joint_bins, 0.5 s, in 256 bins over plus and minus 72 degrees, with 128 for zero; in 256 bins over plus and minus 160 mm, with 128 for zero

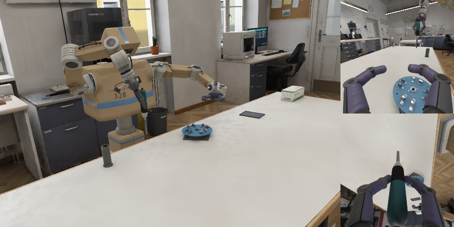R joints 135 22 -112 79 -68 43 -4, 472 -147 290, 12 34 -93, -94 35 1, 24, tips 0 -19 145, 0 21 145. L joints 48 78 -69 88 12 58 166, 454 335 201, 42 -91 1, -91 -42 0, 43, tips 0 30 130, 0 -30 131. Torso joints 400. Base. Camera 1521 -838 643, -74 60 -31, 64 76 -7

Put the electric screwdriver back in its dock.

134 149 124 142 123 128 115 18 128 128 128 128 128 128 128 128 128 128 128 128 128 88 128 128 128 128 128 128 128 128 128 128
